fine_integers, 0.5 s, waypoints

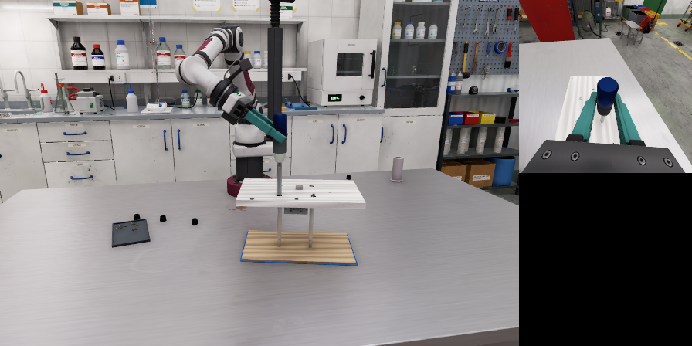R 491 6 300, 27 78 -57, 94 -33 -1, 30. Camera 1274 -168 449, -95 15 -28, 16 99 -1
49122,589,29951,-19514,-13757,-10152,2999

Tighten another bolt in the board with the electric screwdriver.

49140,695,29545,-19540,-13787,-10118,0
